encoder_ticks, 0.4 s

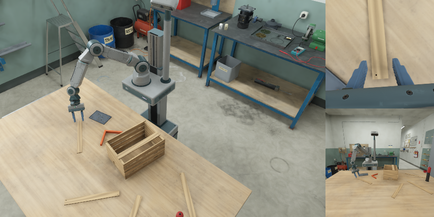R joints 30 52 10 96 40 32 70, 626 -122 37, 30 38 -87, 79 -61 0, 48. Torso joints 506. Base. Camera 1237 1144 1351, -58 -45 -68, -63 78 2
2388,2635,2166,3141,2505,2410,2842,48,506,0,0,2048

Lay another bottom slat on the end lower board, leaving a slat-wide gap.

2113,2638,1964,3026,2375,2498,3143,51,506,0,0,2048
